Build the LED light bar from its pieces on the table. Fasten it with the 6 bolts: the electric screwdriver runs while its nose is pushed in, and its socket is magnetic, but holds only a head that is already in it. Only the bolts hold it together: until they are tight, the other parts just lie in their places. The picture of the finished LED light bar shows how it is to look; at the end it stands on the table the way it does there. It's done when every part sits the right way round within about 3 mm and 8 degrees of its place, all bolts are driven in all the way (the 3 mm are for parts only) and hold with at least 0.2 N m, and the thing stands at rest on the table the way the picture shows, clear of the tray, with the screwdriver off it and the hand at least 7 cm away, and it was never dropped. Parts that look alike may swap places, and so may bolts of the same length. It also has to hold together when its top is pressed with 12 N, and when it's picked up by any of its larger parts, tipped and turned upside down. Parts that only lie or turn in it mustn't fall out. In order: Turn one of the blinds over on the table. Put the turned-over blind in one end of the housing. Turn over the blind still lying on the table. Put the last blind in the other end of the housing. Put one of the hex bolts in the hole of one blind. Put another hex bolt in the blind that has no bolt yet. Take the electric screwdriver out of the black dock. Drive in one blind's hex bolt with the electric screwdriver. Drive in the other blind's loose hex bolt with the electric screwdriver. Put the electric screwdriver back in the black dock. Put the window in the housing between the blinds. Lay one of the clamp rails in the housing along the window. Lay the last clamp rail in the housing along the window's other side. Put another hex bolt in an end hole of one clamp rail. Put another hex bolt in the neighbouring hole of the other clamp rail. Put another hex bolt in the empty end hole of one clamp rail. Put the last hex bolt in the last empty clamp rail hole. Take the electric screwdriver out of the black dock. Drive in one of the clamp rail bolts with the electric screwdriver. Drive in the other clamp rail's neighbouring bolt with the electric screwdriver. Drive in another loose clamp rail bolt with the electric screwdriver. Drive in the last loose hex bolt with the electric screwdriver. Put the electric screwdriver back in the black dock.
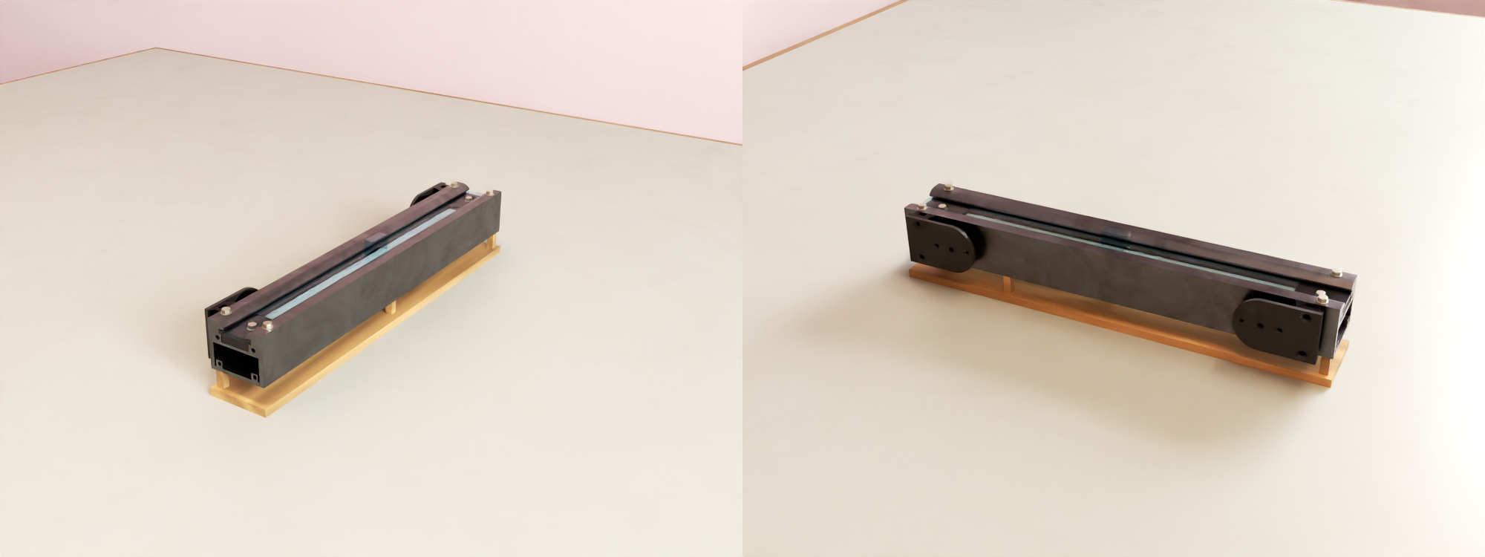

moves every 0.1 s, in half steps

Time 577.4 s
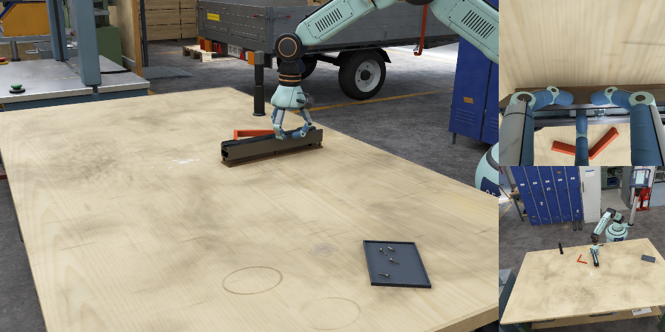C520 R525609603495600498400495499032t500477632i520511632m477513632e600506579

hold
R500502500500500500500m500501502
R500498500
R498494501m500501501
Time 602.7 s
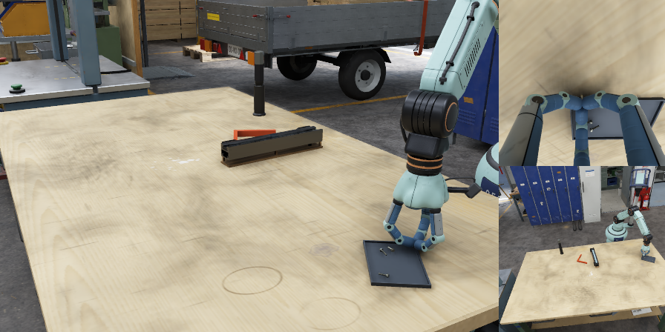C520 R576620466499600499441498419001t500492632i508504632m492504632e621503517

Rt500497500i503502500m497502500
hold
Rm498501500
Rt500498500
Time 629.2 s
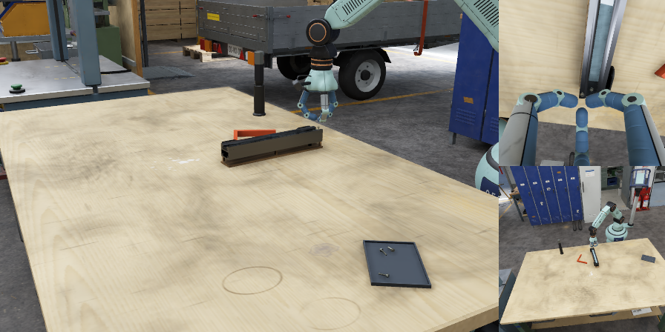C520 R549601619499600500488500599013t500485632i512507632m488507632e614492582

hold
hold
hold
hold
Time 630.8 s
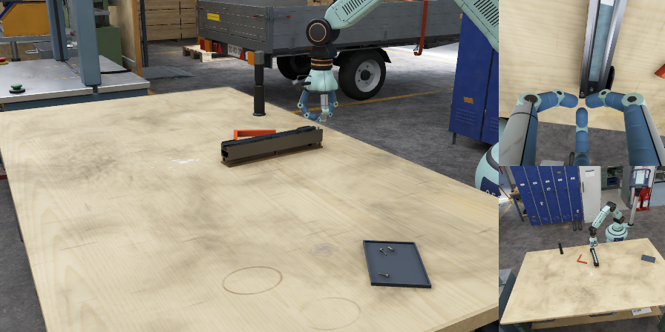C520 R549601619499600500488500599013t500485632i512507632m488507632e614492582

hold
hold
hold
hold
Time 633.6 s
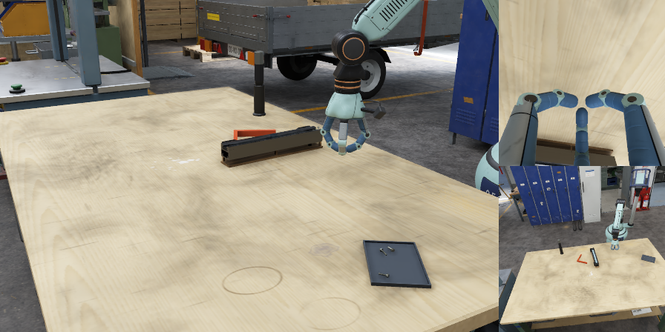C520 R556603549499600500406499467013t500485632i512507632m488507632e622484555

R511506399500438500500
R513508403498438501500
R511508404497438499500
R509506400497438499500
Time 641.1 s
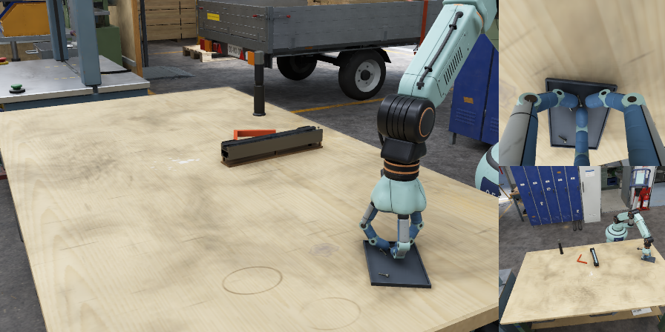C520 R565621464499600500587500450013t500485632i512507632m488507632e616510515

R500504500
R500504500
R500504500t500500501
R498506501i501500501m499500501
R500500500
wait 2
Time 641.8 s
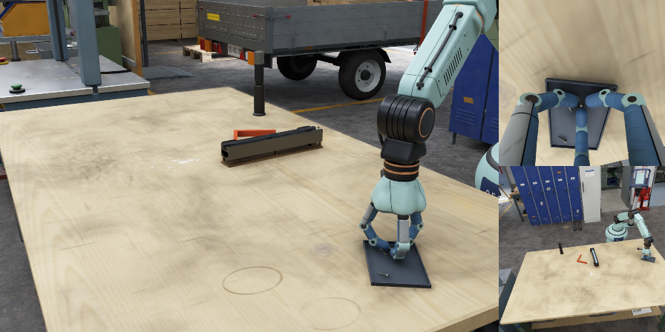C520 R565621463499600500587500450014t500485633i513507632m487507633e616510515

hold
Rm500501500
hold
Rt500505500i496498500m504498500
hold
Rt500505500i496498500m504497500
Rt500505500i496498500m504497500
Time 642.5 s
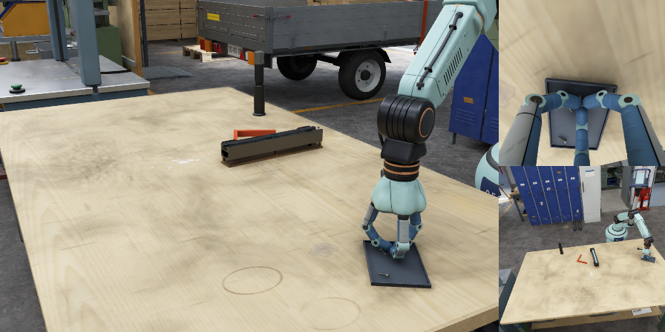C520 R565621464499600500587500450005t500490632i509505632m491505633e616510515

Rt500504500i496498500m504498500
Rt500499500i500499500m501500500
Rt500501499i498499498m503499498
Rt500501498
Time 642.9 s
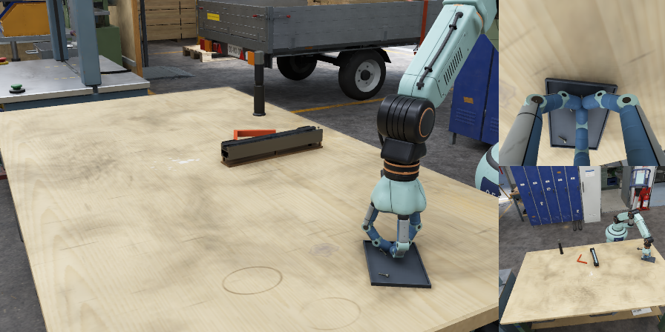C520 R565621463499600500587500450002t500491633i508504632m492504633e616510515

Rm502499498
hold
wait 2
Rt500501500
hold
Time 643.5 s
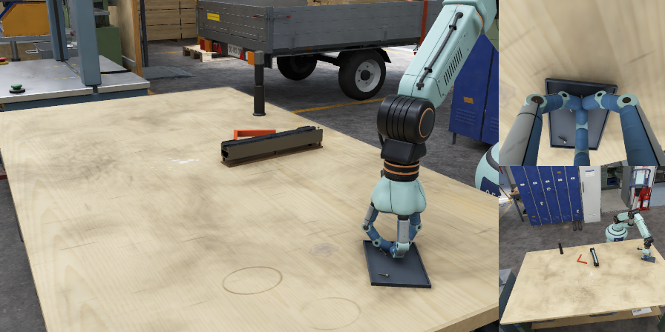C520 R565621464499600500587500450001t500492632i508504632m492504632e616510515

hold
hold
R500500500
R500498500m502498498
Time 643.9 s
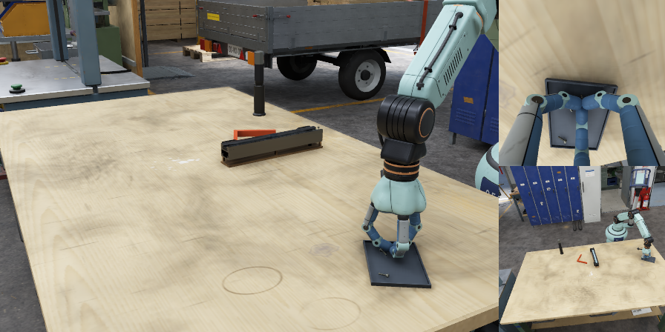C520 R565621464499600500587500450002t500492632i508504632m492504632e616510515

R500496500
R500492500
R500488500
R500486500m502499499
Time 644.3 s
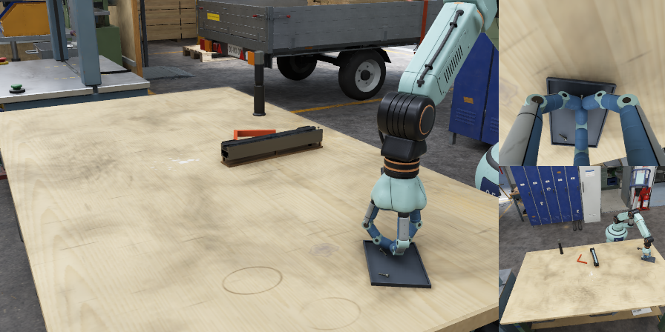C520 R565619464500600500587500450001t500492632i508504632m492504632e616509515

R503486501
R511488504499504498500
R519490509499508498500t500501499m502500499
R525492513500512500500
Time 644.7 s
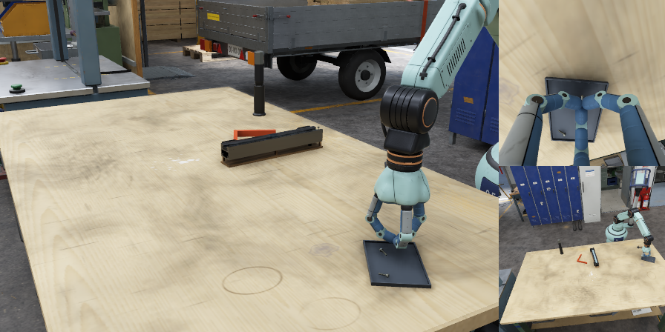C520 R567617465500600499585499448001t500492632i508505632m492504632e618507517

R527492512500512500500
R521500508500510500500
R511504504500508500500
R505504502
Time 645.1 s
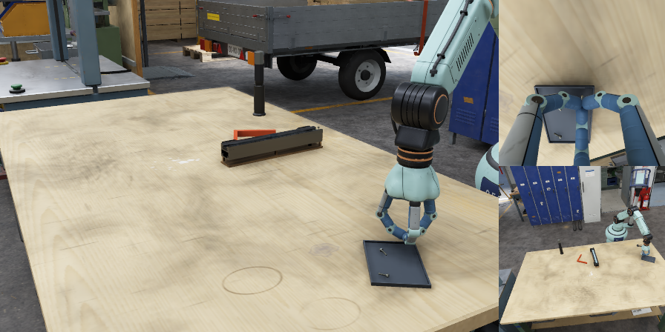C520 R572616467500600499581500441001t500492632i508505632m493504632e620503518

hold
hold
Rm501499500
hold
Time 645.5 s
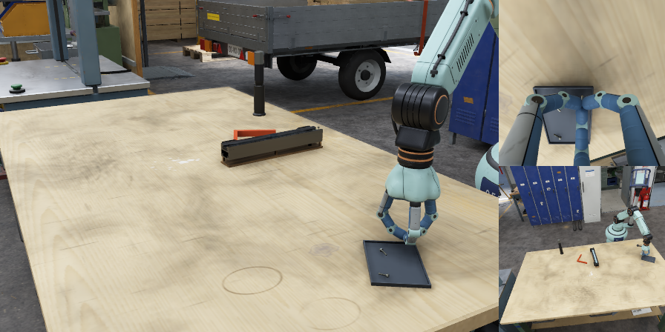C520 R572617467500600499581499441001t500492632i508505632m493504632e620503518

hold
hold
Rt500502499i498498499m502499499
hold
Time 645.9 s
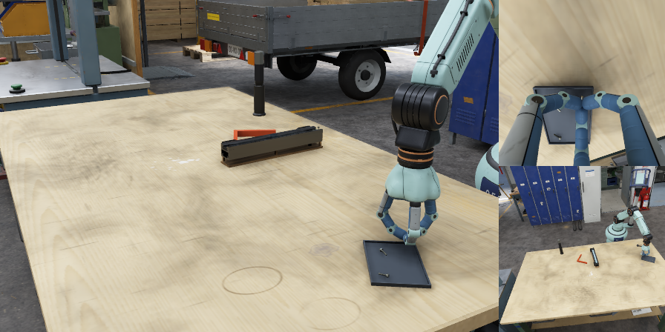C520 R572617467500600499581499441001t500492632i508505632m493504632e620503518

hold
hold
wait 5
R502502504i498498498
R501502508
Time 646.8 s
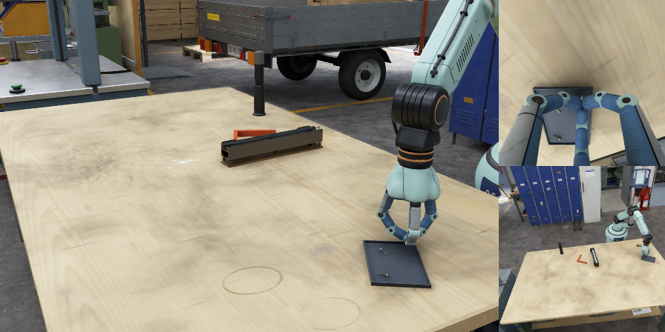C520 R572617467500600499581499441001t500492632i508504632m493504632e620503518

R500504511
R501506513
R501506513
R500506511
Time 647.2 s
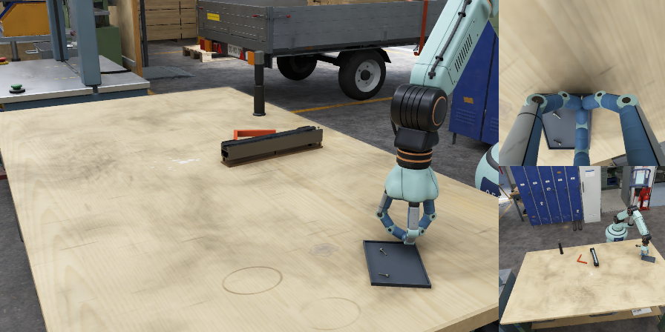C520 R572618470500600499581499441001t500492632i508504632m493504632e620502519

R499506509
R500506504
R500504500
R499504498
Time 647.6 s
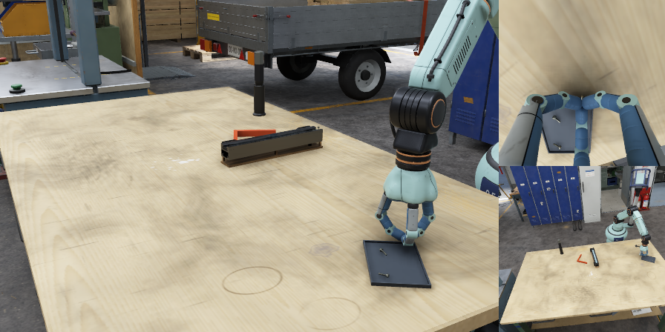C520 R572619471500600499581499441001t500492632i508504632m493504632e620502519

R499504498
R500504500
hold
hold
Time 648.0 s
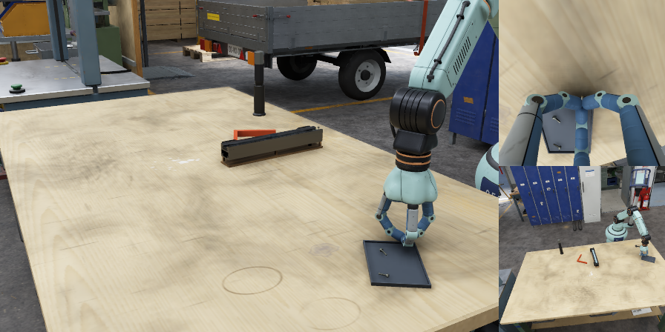C520 R572619470500600499581500441001t500492632i508504632m493504632e619503519

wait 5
Rt500501499i499499499
Rt500501500i499500500m501500500
Rt500498500i501501500m499501500
Rt500496500i503502500m497502500
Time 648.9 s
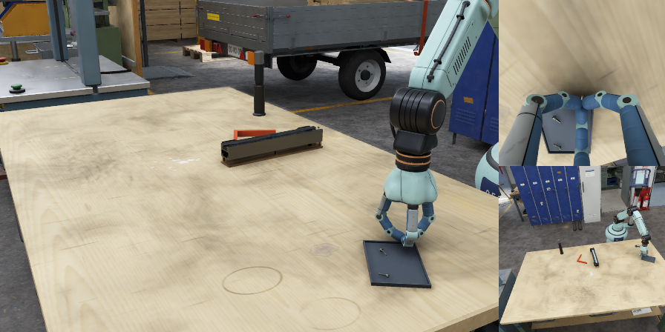C520 R572620470500600499581500441002t500491632i508505632m492504632e619503519

R499502498t500497500
Rt500498500i502501500
R500500500t500499500
R502500504
